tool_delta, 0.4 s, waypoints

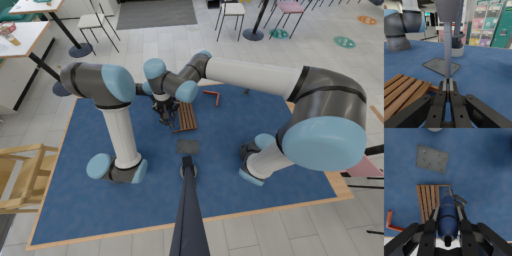R -127 585 370, 0 100 0, -98 0 -18, 30. L -139 784 392, 49 22 -84, -86 0 -50, 2. Camera 843, 0 90 43, 100 0 0

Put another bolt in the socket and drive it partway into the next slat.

R500500502500500500470 L502500499500501500498
